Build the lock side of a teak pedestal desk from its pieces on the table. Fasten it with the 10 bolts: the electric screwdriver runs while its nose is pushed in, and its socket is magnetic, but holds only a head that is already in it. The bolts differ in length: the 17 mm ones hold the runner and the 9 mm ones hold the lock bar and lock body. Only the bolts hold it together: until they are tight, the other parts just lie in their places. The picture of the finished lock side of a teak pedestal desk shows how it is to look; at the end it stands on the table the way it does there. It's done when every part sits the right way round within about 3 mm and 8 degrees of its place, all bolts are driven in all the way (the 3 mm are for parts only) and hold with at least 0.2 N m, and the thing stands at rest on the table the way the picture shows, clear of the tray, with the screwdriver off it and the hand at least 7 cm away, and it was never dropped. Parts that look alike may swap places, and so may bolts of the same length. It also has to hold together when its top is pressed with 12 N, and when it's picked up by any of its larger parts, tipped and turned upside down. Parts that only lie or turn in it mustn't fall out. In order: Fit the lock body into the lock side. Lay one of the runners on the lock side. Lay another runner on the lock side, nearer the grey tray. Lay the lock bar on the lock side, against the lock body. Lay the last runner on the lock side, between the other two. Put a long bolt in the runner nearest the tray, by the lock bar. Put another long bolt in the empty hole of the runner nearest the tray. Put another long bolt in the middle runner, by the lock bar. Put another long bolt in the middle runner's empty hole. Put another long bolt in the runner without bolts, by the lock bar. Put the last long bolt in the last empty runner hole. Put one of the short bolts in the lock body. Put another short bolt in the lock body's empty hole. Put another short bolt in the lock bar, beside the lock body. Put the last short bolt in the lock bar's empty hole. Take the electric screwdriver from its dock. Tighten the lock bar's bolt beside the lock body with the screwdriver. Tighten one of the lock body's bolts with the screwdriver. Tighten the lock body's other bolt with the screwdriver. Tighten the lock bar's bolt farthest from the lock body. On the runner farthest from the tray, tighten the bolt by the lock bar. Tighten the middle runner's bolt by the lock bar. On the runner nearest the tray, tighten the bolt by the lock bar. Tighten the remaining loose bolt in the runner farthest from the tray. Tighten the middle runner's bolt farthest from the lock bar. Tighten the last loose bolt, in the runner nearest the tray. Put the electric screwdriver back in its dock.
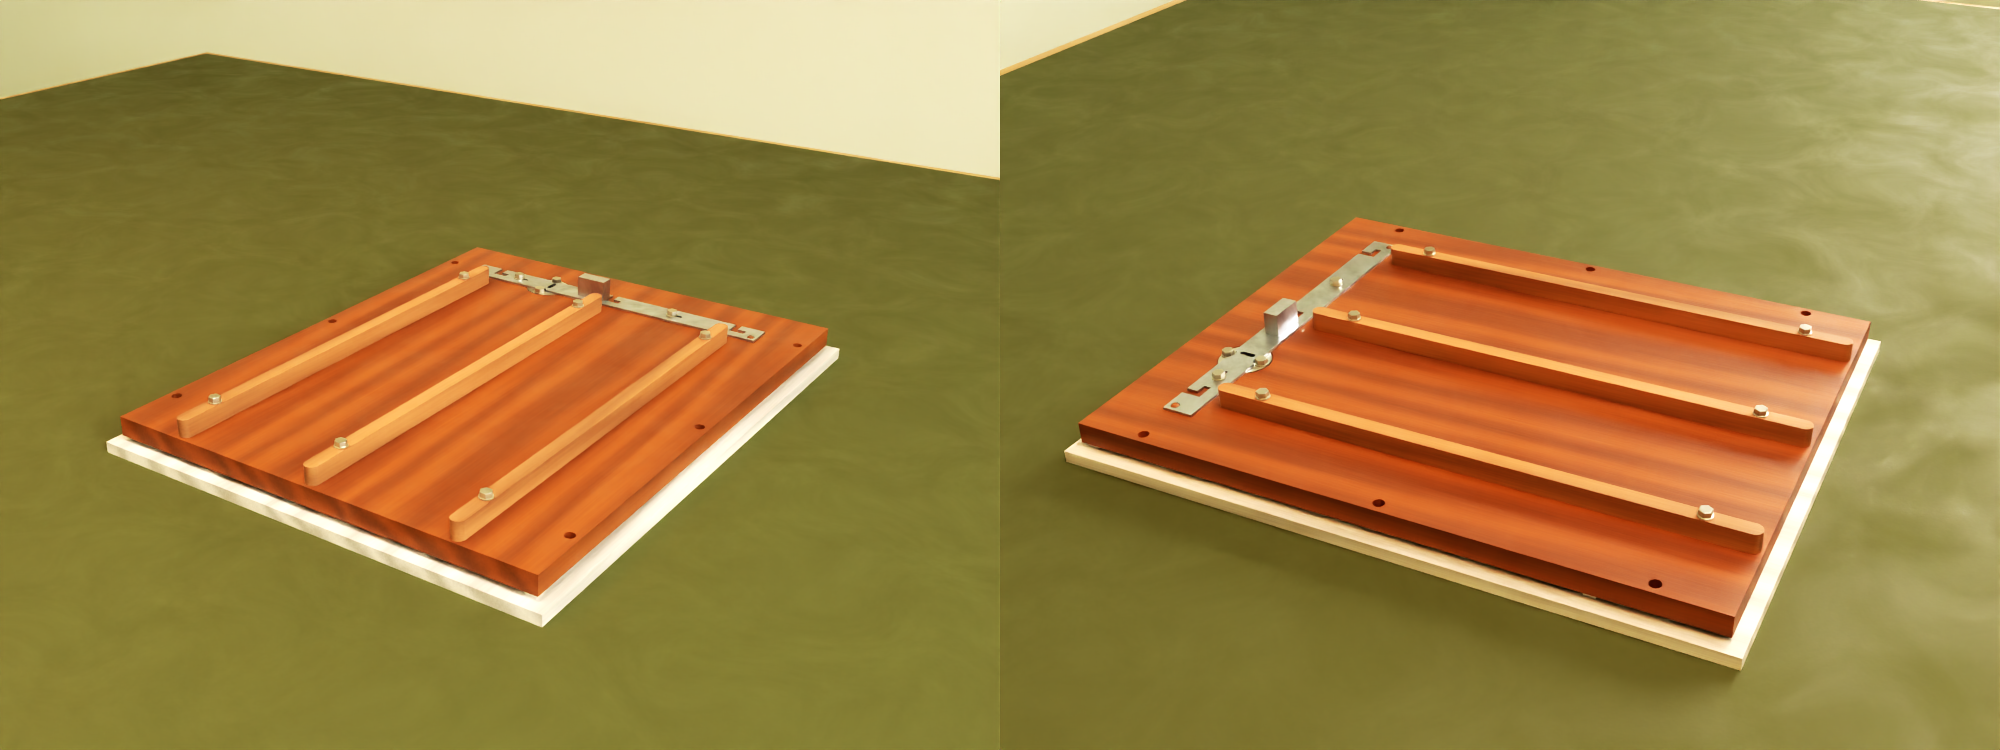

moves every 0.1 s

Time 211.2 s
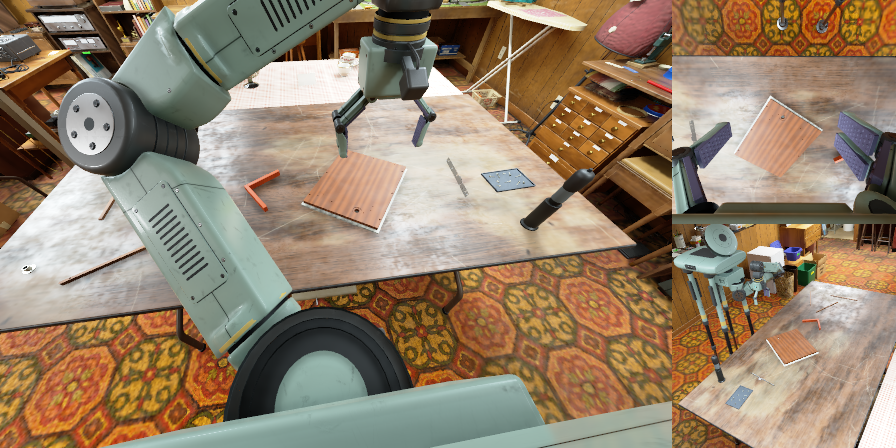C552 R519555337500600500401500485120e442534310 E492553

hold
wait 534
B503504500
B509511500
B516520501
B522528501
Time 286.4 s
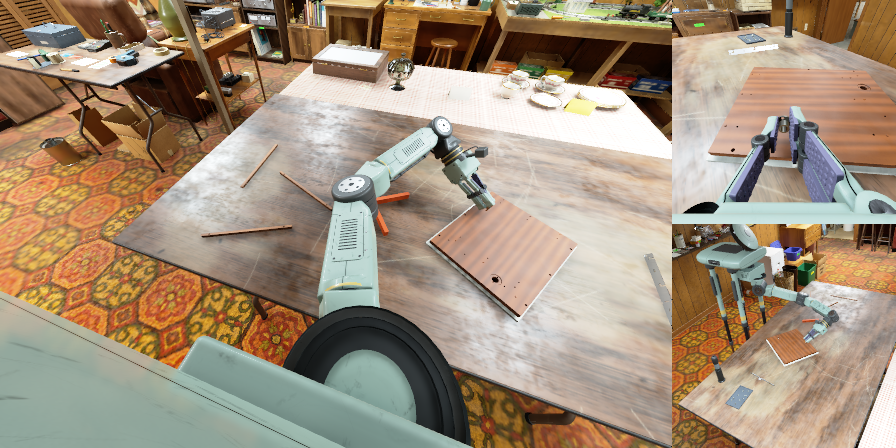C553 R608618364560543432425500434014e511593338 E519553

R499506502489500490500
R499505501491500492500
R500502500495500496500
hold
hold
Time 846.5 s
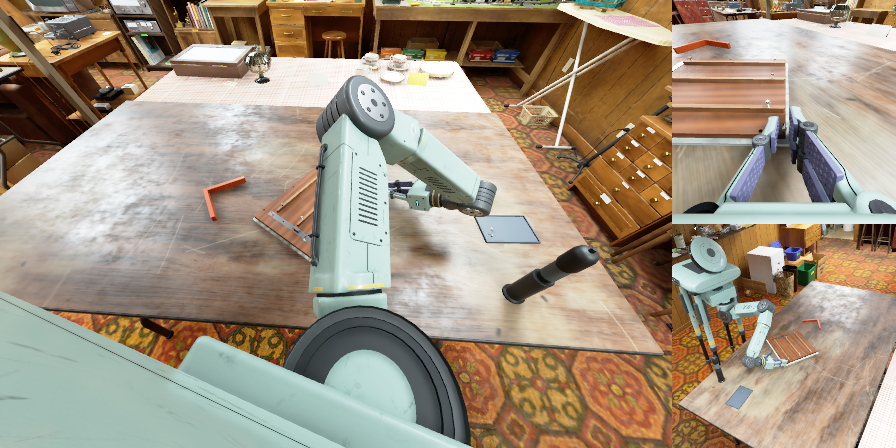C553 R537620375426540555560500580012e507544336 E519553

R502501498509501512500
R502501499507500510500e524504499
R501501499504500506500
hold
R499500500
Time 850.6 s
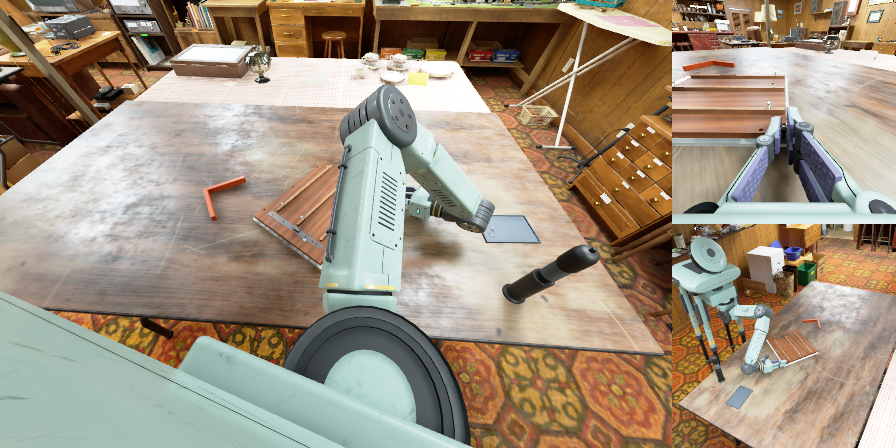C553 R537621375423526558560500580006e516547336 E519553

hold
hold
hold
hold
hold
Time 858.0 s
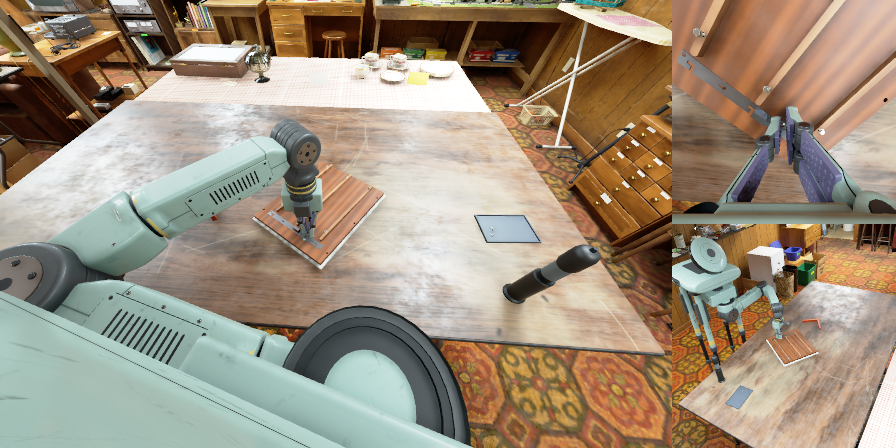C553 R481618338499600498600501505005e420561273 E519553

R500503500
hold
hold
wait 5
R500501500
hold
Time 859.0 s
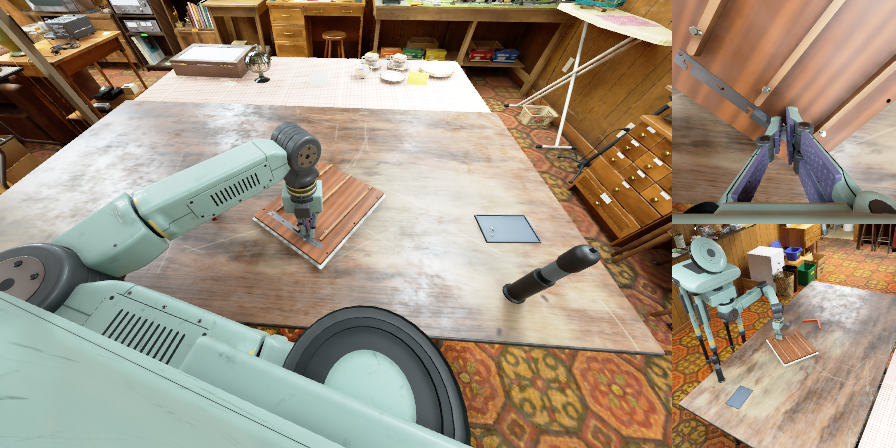C553 R481619338499600498600501505005e419561273 E519553

R499501500
hold
R500501500
hold
R500501500
R500501500
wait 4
Re501487498
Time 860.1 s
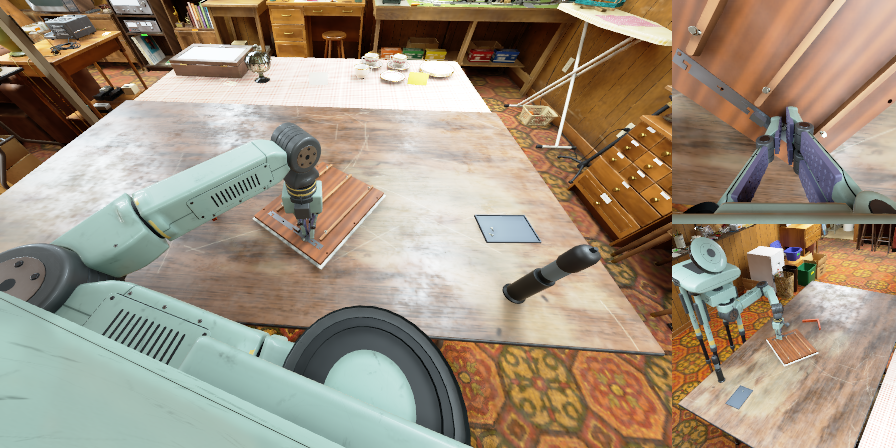C553 R481619338499600498600501505005e419561273 E519553

hold
hold
R500502500500500500514
R500502500500500500505
hold
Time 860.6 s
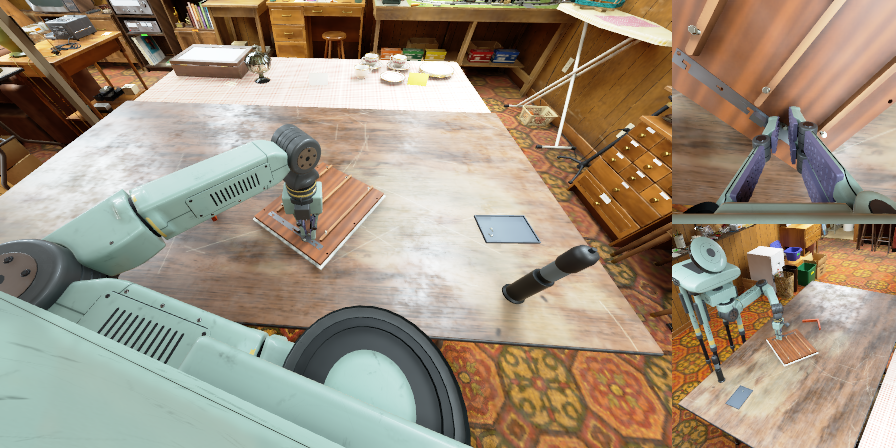C553 R481620338499600498600501505012e420559273 E519553

R500501500
hold
hold
hold
hold
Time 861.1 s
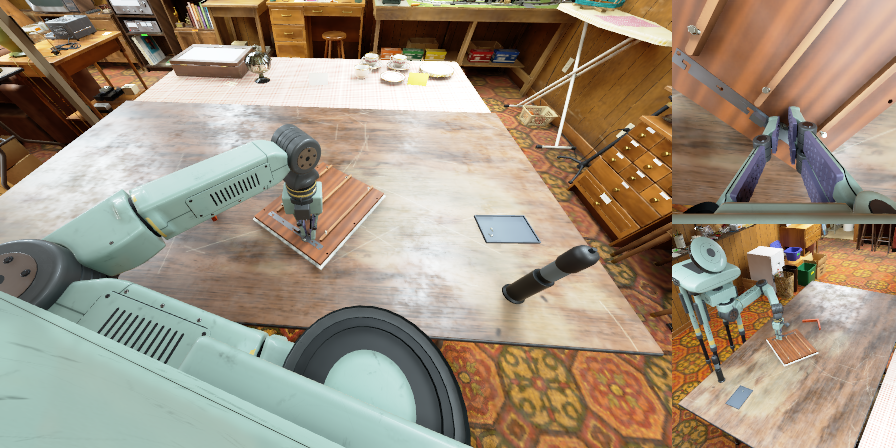C553 R481620338499600498600501505011e420559273 E519553

hold
hold
hold
hold
hold
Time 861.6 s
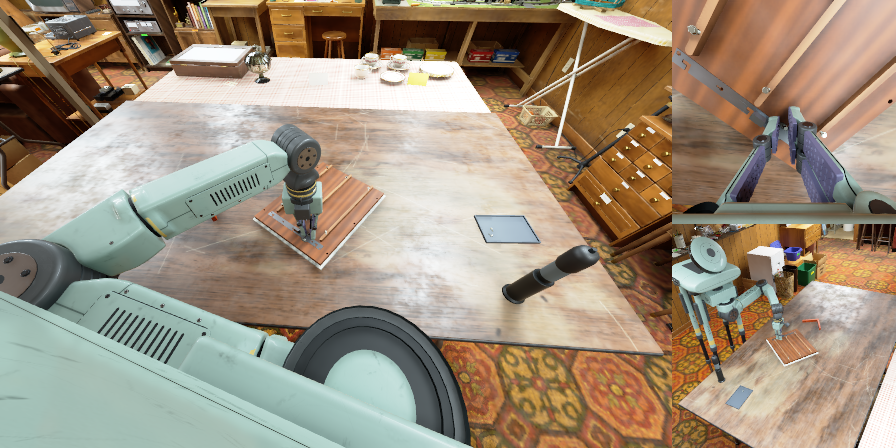C553 R481620338499600498600501505011e420559273 E519553

hold
hold
hold
hold
hold
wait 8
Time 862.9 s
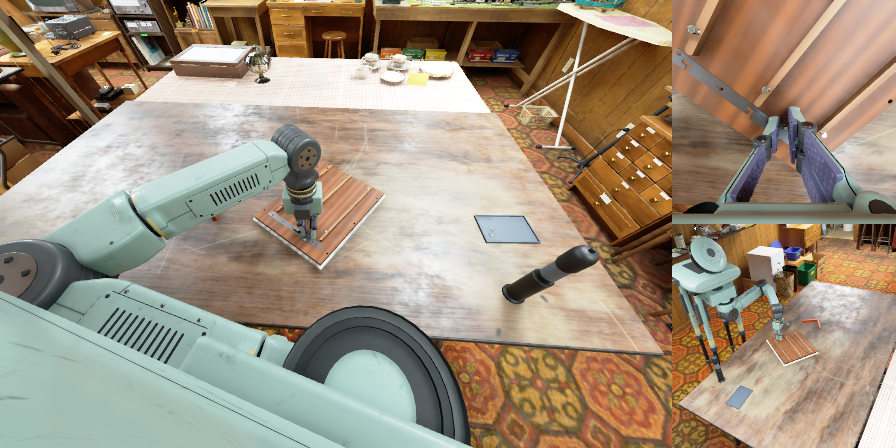C553 R481620338499600498600501505011e420559273 E519553

hold
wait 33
R500497499
R501492499500500500509
R506485500
R513481501
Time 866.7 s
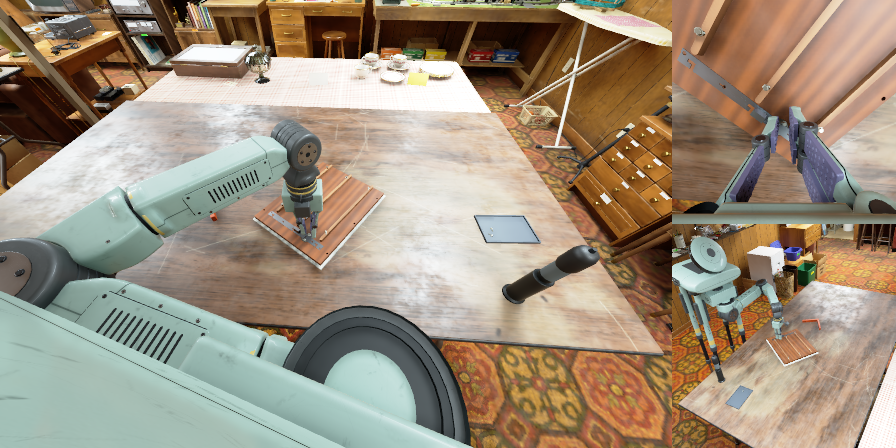C553 R481618338499600498600501505013e420557273 E519553

R524483502500499500500
R536489502500498500500
R544496502500498500500
R549500502500498500500
R548502502500498499500
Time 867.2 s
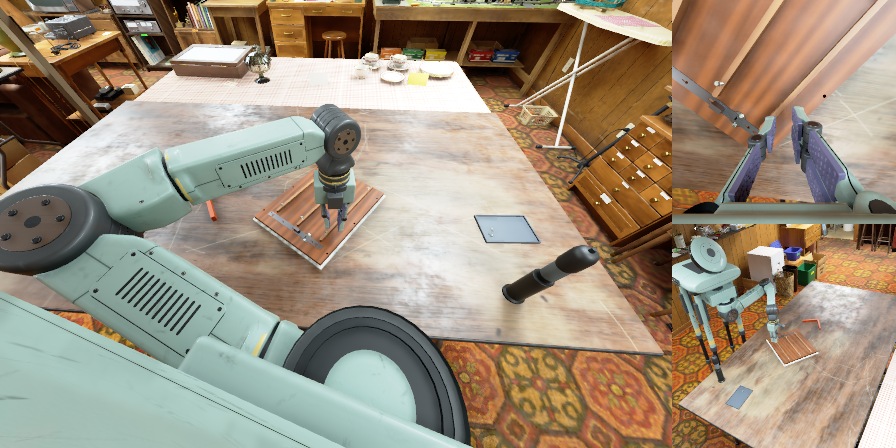C553 R500612339498600498600502508020e427551288 E519553

R550502503500498499500
R551502504500497499500
R550502505500497500500
R549501505501498499500
R549501504501498499500e535499535
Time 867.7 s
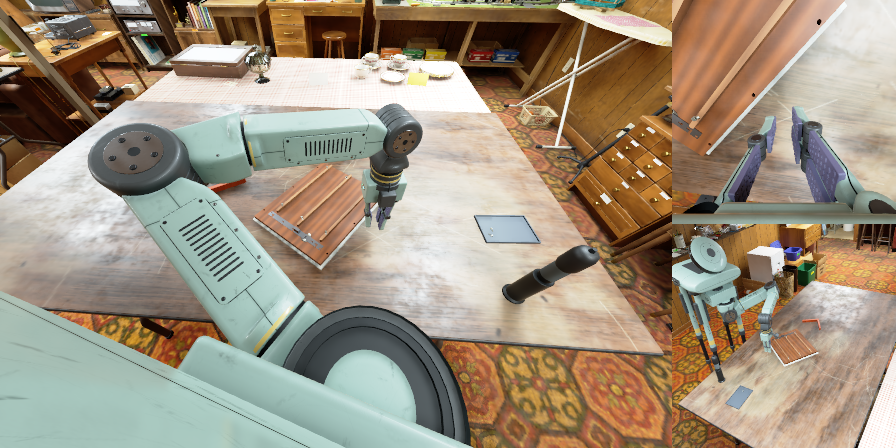C553 R527613341499600498599501512020e443546309 E519553

R550501504501497499500
R551502504
R550502503500498500500
R552502502500498500500
R552502503501497499500
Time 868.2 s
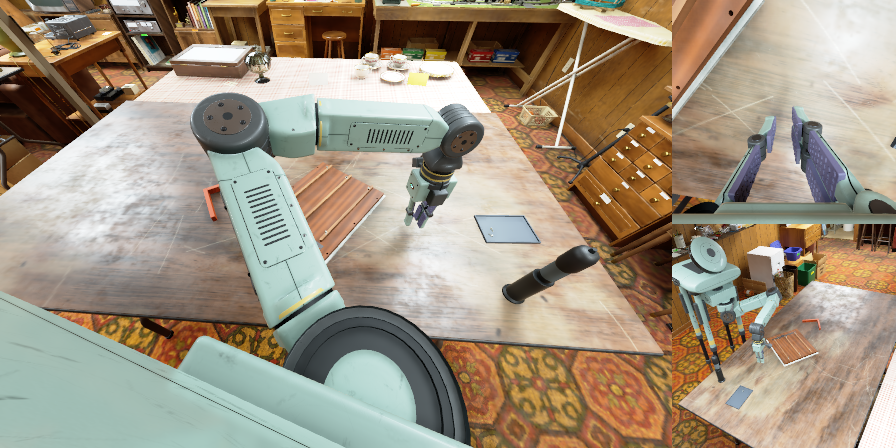C553 R551614343499600498599502516020e466545326 E519553

R552501504501497499500
R551501503
R551501502501498499500
R549502502501497499500
R548501503
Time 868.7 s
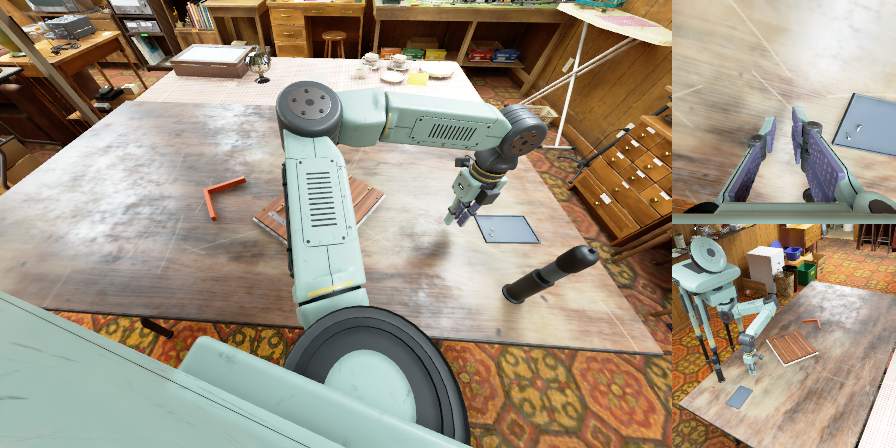C553 R580615345499600499598501522020e492546335 E519553

R549501503500498499500
R548502503501498499500
R545505503501498499500
R538510503501498500500e537513501
R527512502
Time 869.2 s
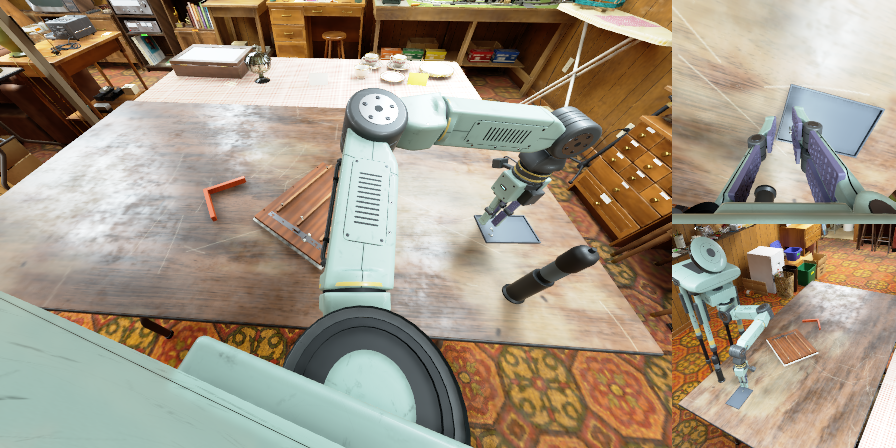C553 R604617347499600499597501525020e516550337 E519553

R517512501
R507507501
hold
R500500501500500499500
hold
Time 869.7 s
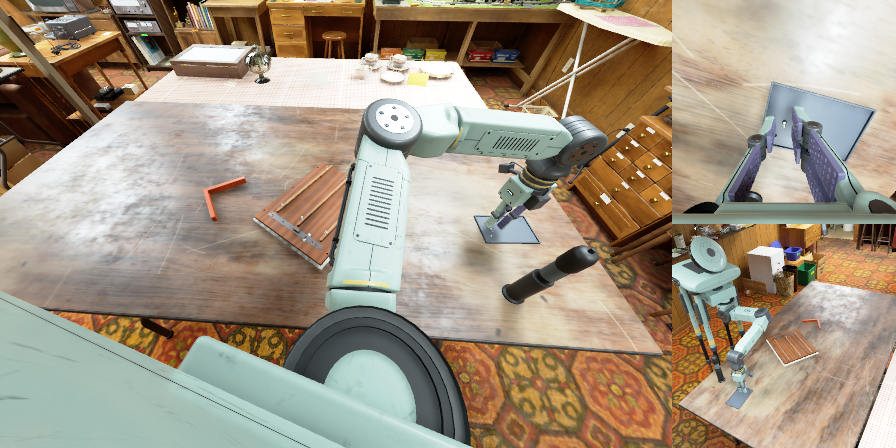C553 R609620347500600500597501525020e520552337 E519553

hold
hold
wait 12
R500500500500500500492
R500502500500499500500
R500504500
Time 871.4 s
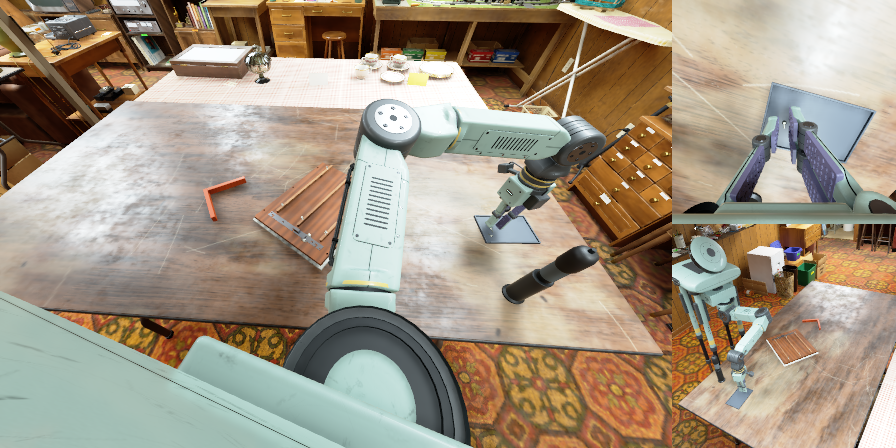C553 R609621347500600500596500526012e520553337 E519553

R500506500500498500500
R500507500
R500507500
R500506500
R500506500
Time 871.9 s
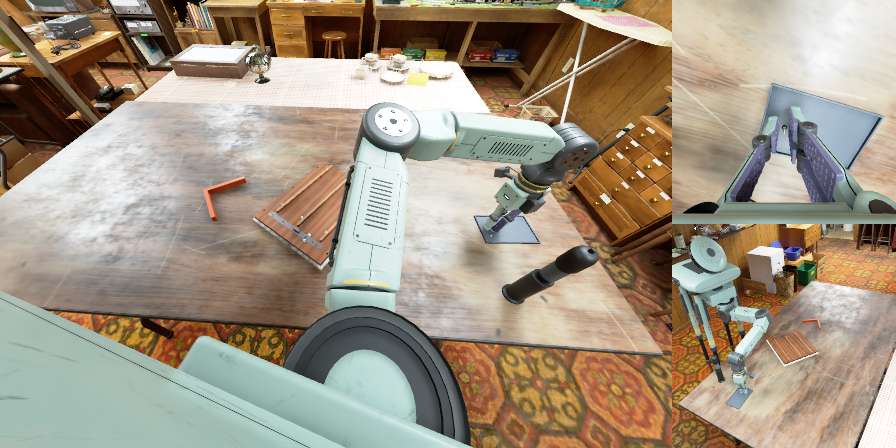C553 R609624347500600500596500528012e520554337 E519553

R500505500
R500504500
R500503500
R500502500
hold
R500501500
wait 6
Re501492498
hold
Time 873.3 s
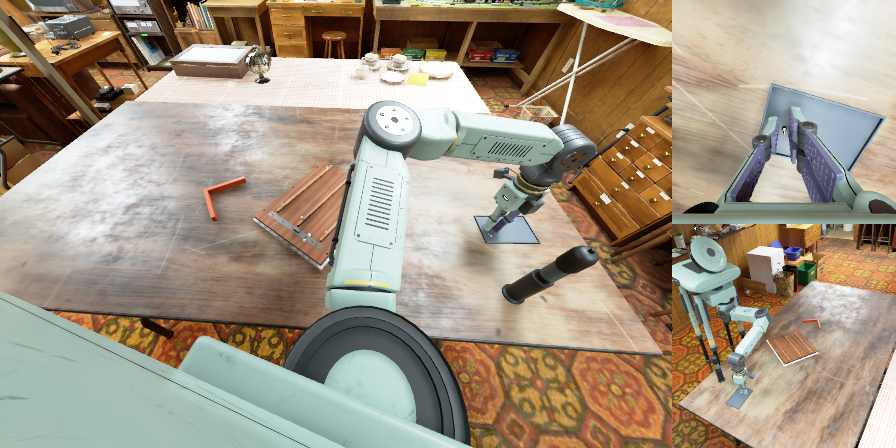C553 R609625347500600500596500528012e520553337 E519553

hold
hold
hold
R500501500500500500494
hold
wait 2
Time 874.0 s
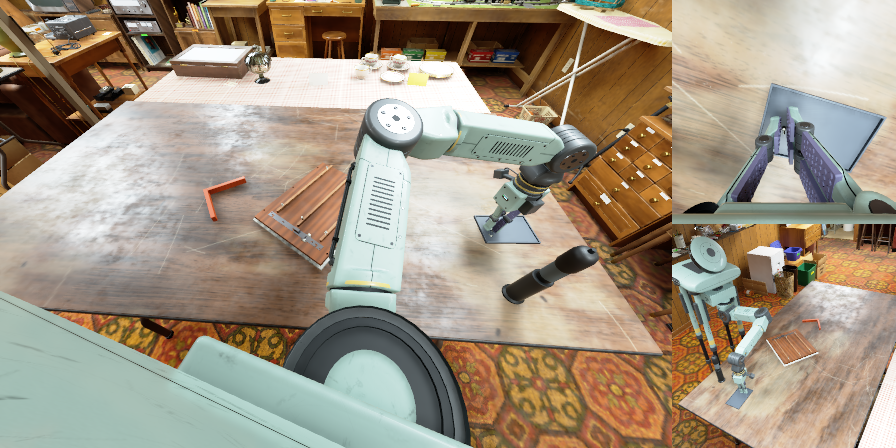C553 R609625347500600500596500528007e520552337 E519553

hold
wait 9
R500500500
R500497500
R499493500
R496488502500504500500
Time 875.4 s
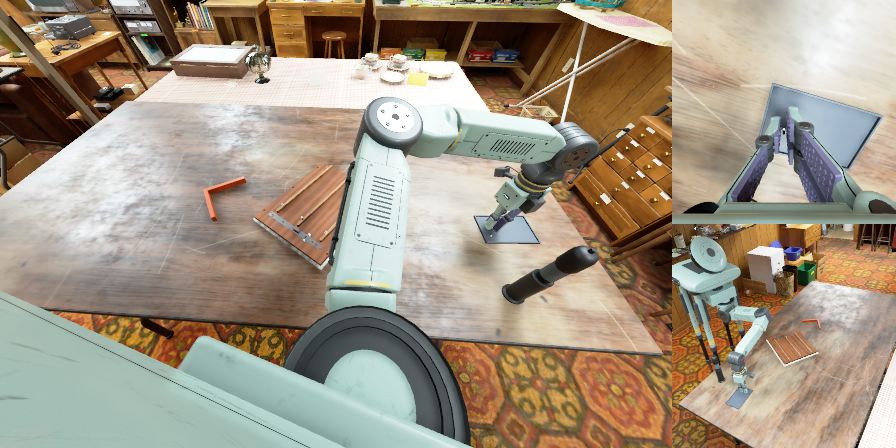C553 R609623347500600500596500527006e520552337 E519553

R491487505500509500500
R483488508500517500500
R476492511500525500500
R472495513500530500500
R471496513500532500500
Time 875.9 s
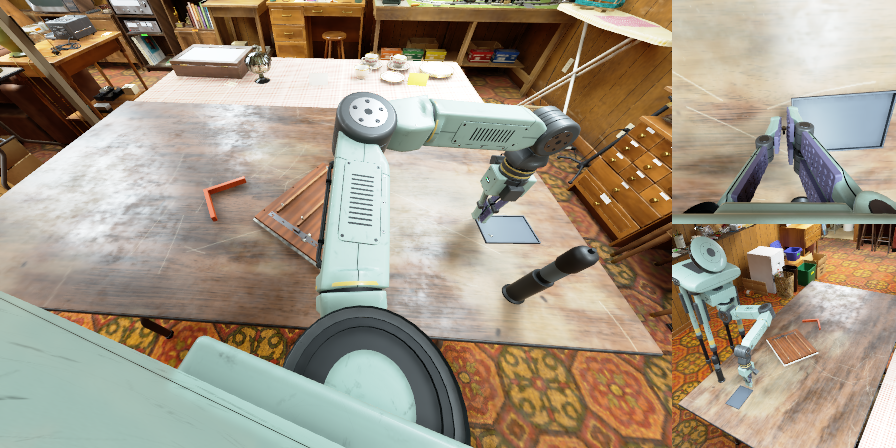C553 R598618353500600500599500486006e510550337 E519553

R469497513500533500500
R469497514500533501500
R468497515500533501500
R469497514500533500500
R469498514500533500500
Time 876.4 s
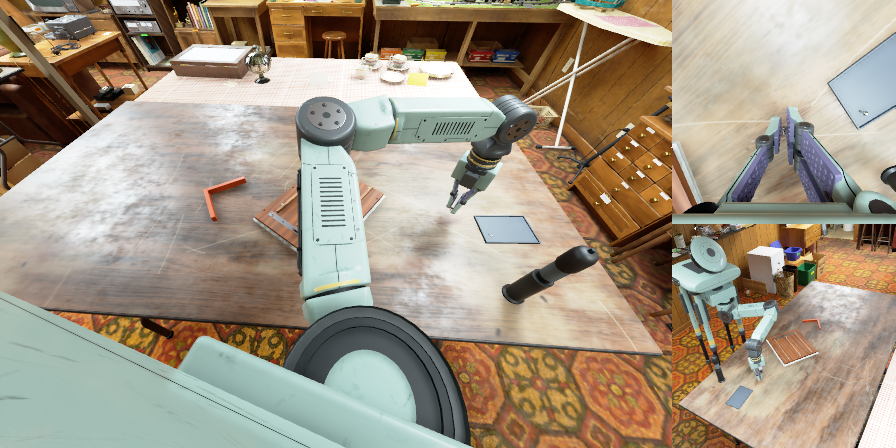C553 R581616360500600500574500432006e495552337 E519553

R468498513500534501500
R469497513500533501500
R469497513500533500500
R468497513500534500500
R469497511500533500500
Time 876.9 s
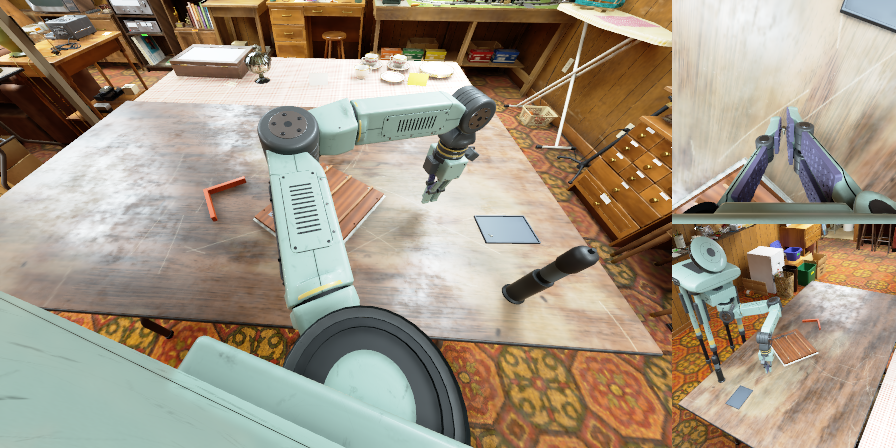C553 R566615366500600501527500404006e481554335 E519553

R468498512500533501500
R467499513500533501500
R466499513500533501500
R468498512500532500500
R469499511500531500500
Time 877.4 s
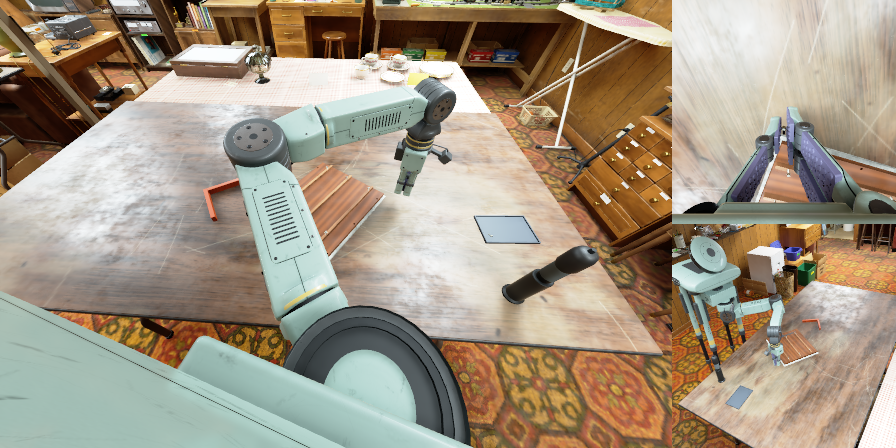C553 R547614373501600500463501407006e468557330 E519553

R471500510500528501500e482509493
R475505509500520501500
R482511507500512500500
R488512505
R494508503
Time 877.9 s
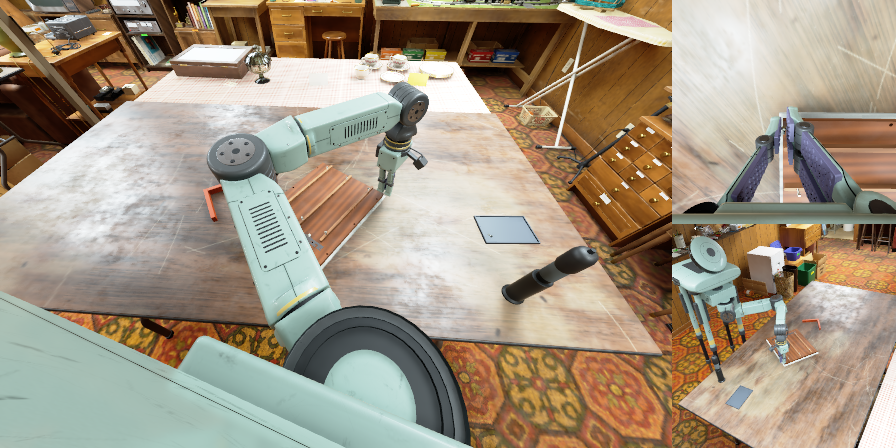C553 R537618376501600500440501420006e461562327 E519553

R497504501
hold
R500500500
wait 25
R500501500
R500502500500498500500
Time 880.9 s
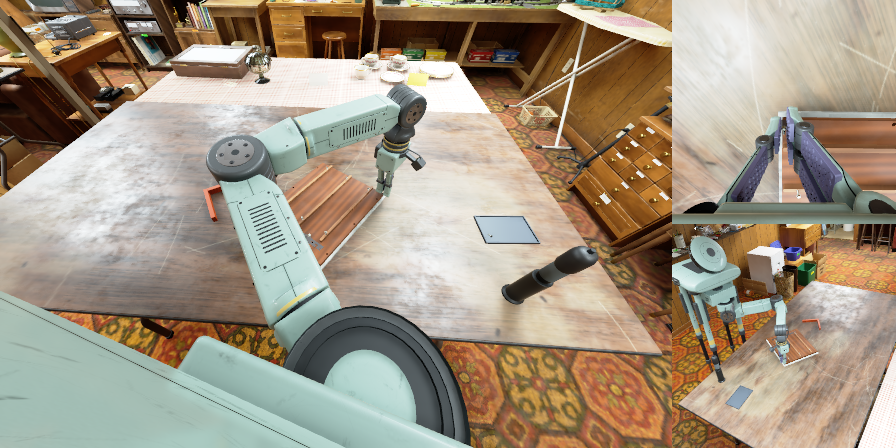C553 R537619376500600500440501420006e460562327 E519553

R500504500500497500500
R500505500
R500504500
R500502500
hold
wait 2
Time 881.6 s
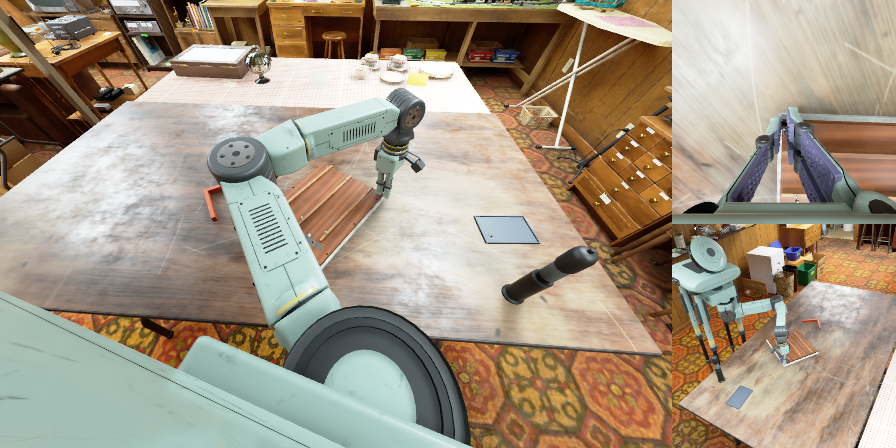C553 R537621376500600501442501418006e460563327 E519553

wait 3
R500501500
R500502500
R500503500
hold
R500502500
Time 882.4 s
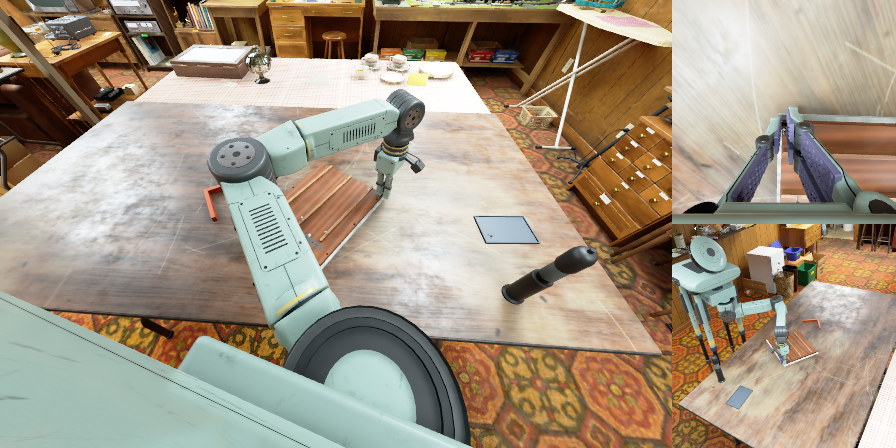C553 R537621376500600501442501418006e460563327 E519553

hold
R500501500
hold
hold
hold
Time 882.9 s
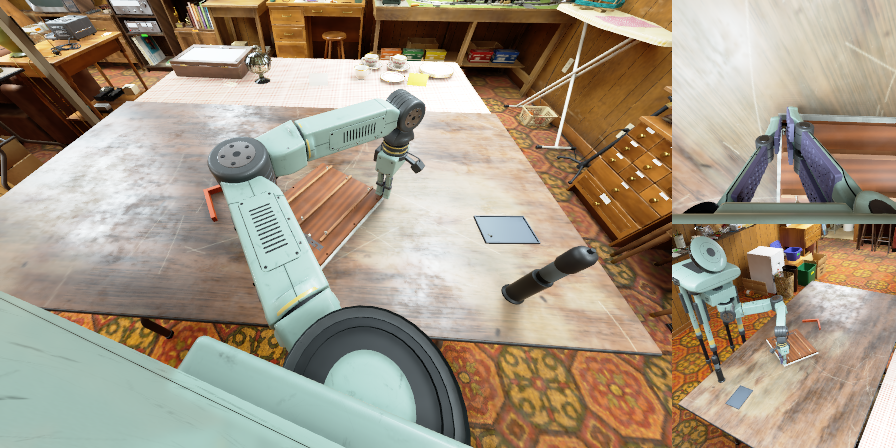C553 R537621376500600501442501418006e460563327 E519553

hold
hold
hold
Re501495499
hold
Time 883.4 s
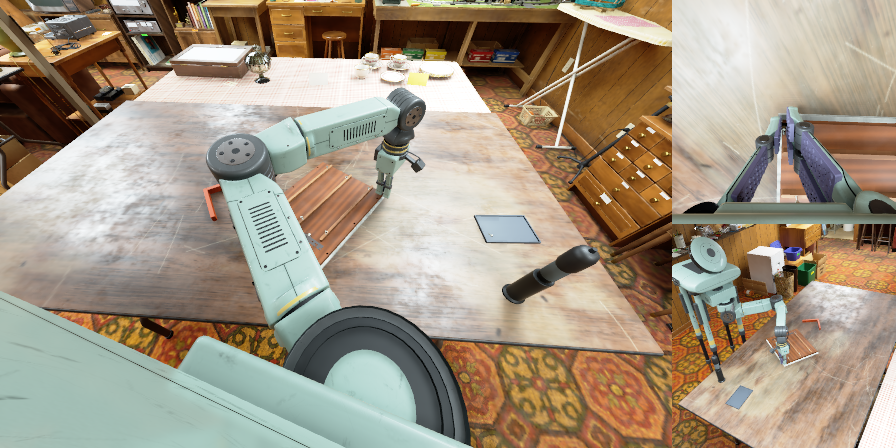C553 R537620376500600501442501418006e460561327 E519553

hold
R500501500500499500506
hold
hold
hold
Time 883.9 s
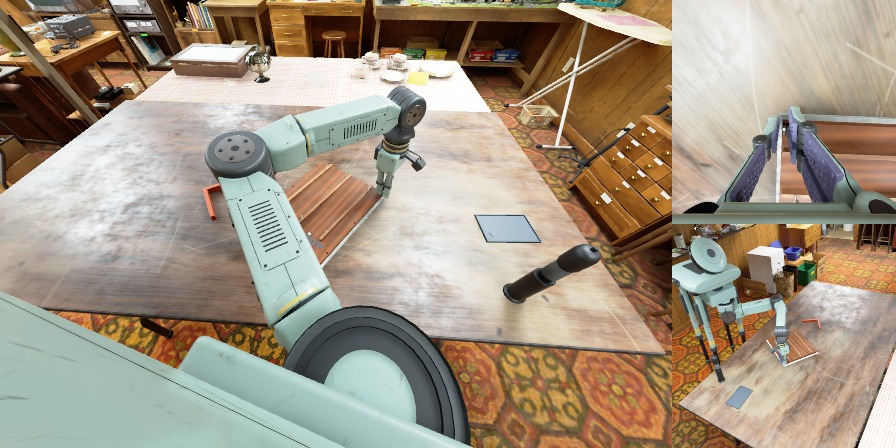C553 R537620376500600501443501418012e460560327 E519553

hold
R500497500499498500500
R500492500499495500500
R501491501500485500500
R501494502501475500500
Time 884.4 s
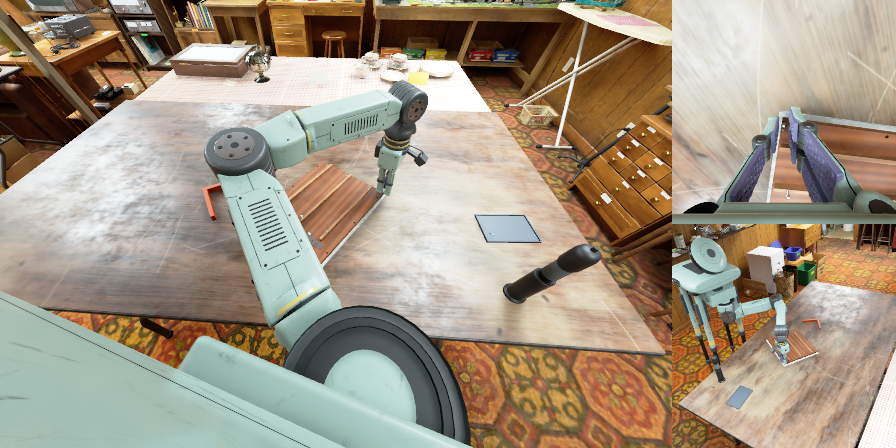C553 R537617377500600500456500410012e461559327 E519553

R500497502500468500500
R500499502500466500500
R500500502500465500500
R500500502500466500500
R499500502500466500500
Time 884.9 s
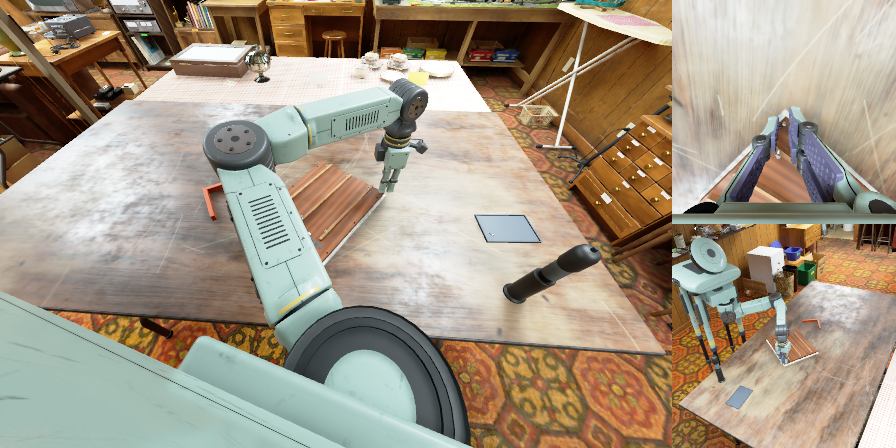C553 R537616378500600500517500401012e462556327 E519553

R499500501500465500500
R499500501500466500500
R499500502500465500500
R499500502500465500500
R499500502500465500500
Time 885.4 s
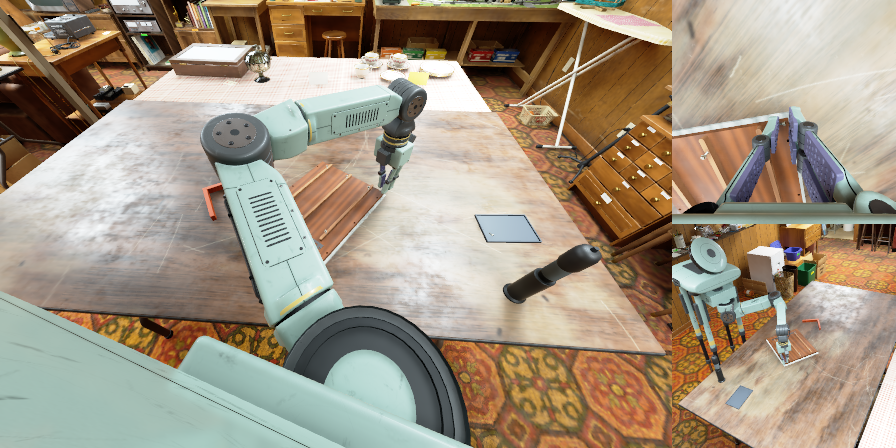C553 R536617379500600500572500431012e462553326 E519553

R499499501500465500500
R499499501500465500500
R498500501500466500500
R497500501500465500500e498497499
R498499500500465500500
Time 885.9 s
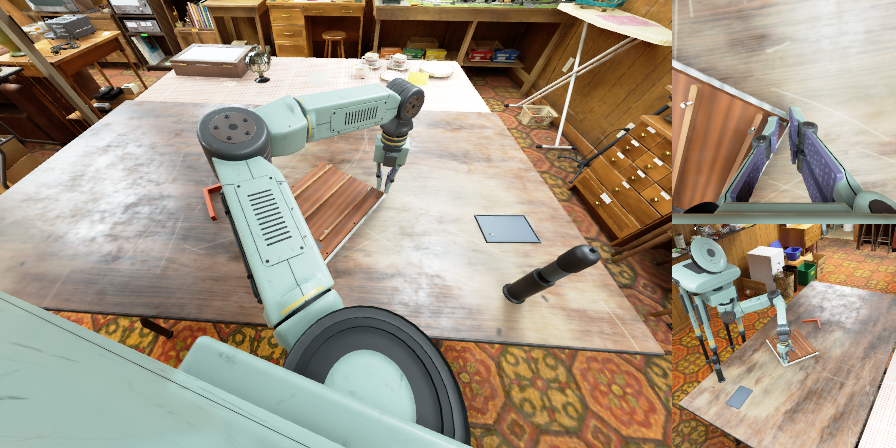C553 R535617379500600499599500488012e462551326 E519553

R499499500500465500500
R498500500500466500500
R498500500500466500500
R498501499500465500500
R499500499500465500500
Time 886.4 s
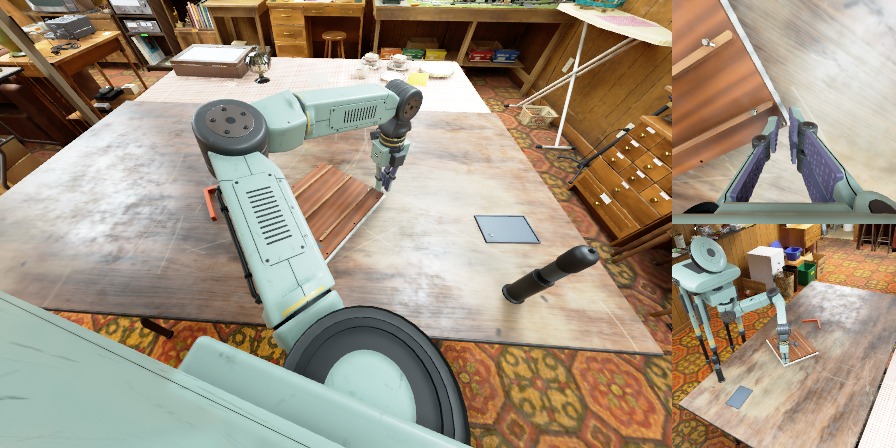C553 R534617379500600499590500543012e462547325 E519553

R499500499501466501500
R499500498501469502500
R500501498505478505500e504495500
R501502498508488509500e506500503
R502503498510495512500e510502506
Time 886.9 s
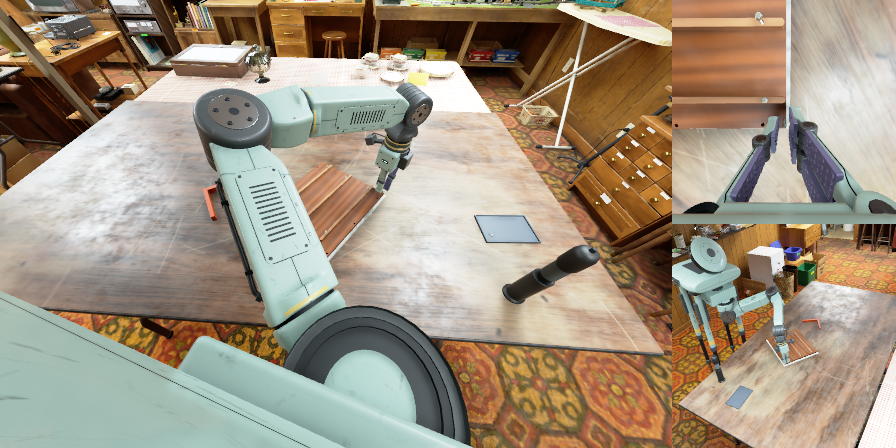C553 R534617378490599507561500580012e464544325 E519553

R502502499511499514500e514502508
R502502499511500515500
R502502499511500515500e520497508
R502501499511500515500e520503510
R503501499512500515500
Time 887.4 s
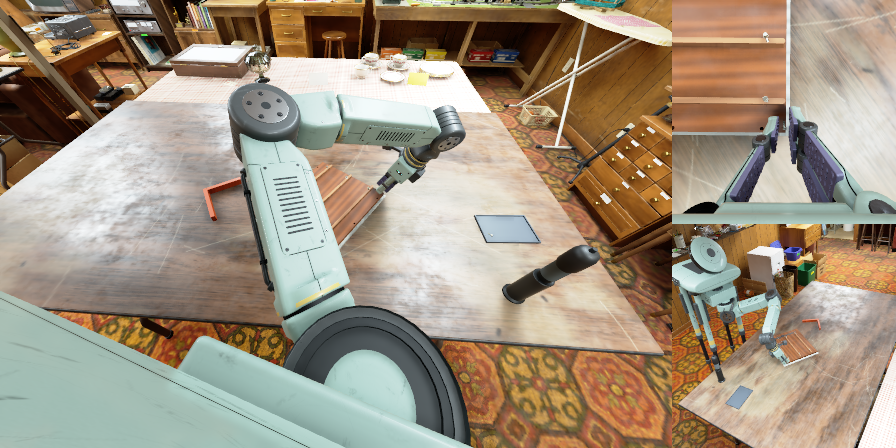C553 R535618377464590526560500580012e473544329 E519553

R502501499512500515500
R502501498511500515500
R502501498511500515500
R502501498511500515500
R502501498511500515500
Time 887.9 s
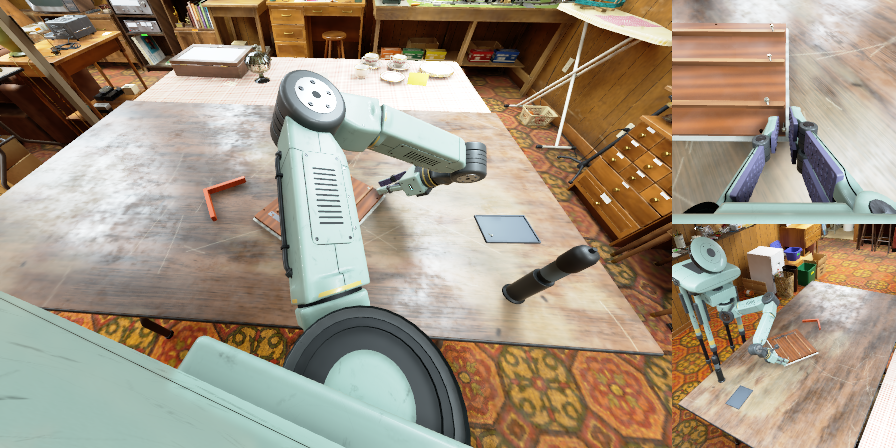C553 R536619376444572542560500580012e488542333 E519553

R502502498511500515500
R502503498512500515500e536502504
R502502499512500515500
R502501499512500515500
R502503498511500515500
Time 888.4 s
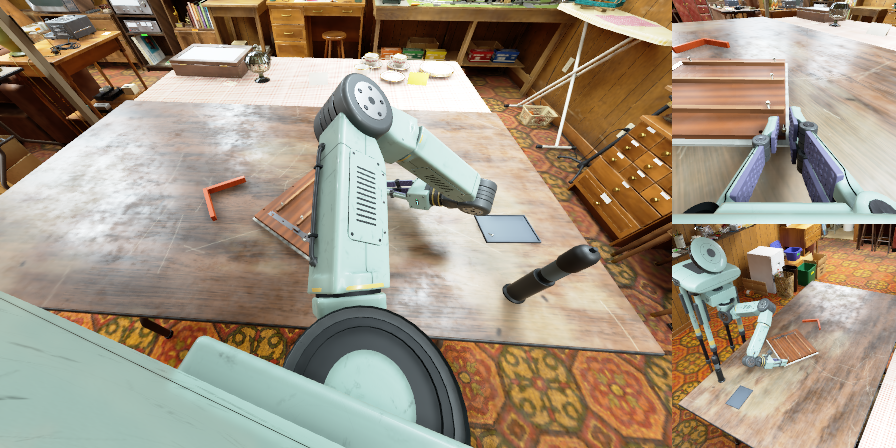C553 R537620375427541555560500580012e506543335 E519553

R502503499510500513500
R501502499507500510500e525504500
R500500499504500506500
hold
hold
